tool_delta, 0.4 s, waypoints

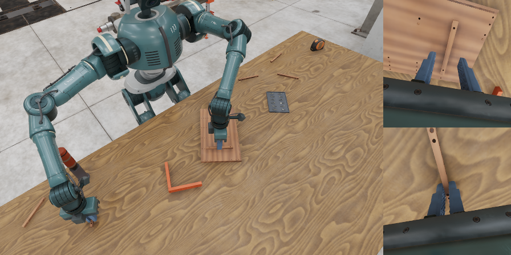R -427 839 291, 0 100 0, 99 0 17, 9. L 60 794 580, -1 100 0, -1 0 -100, 40. Base. Camera 851, -5 76 64, 100 7 0

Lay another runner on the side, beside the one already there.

R502504480500500500492 L500500500 B500500500
